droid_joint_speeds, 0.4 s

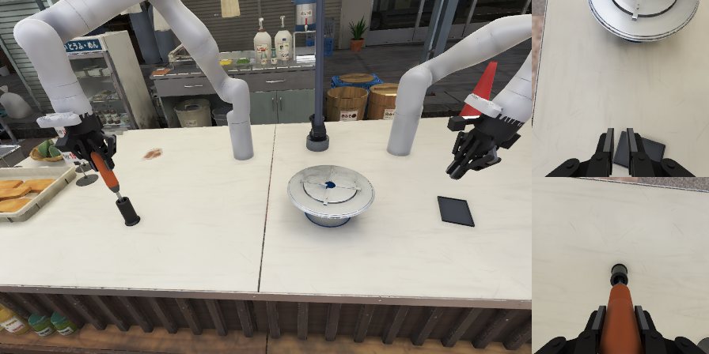R joints -33 31 7 79 -4 70 46, 471 -645 230, 1 0 -100, 10 -100 1, 31. L joints -54 52 -81 102 36 64 56, 476 296 190, 0 -34 -94, -100 0 0, 14. Camera 1041 -112 574, -81 -11 -58, -8 99 -8

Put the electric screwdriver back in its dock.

[0.00, 0.08, -0.01, 0.15, -0.01, -0.23, 0.00, 0.75, 0.00, 0.00, 0.00, 0.00, 0.00, 0.00, 0.00, 0.84]
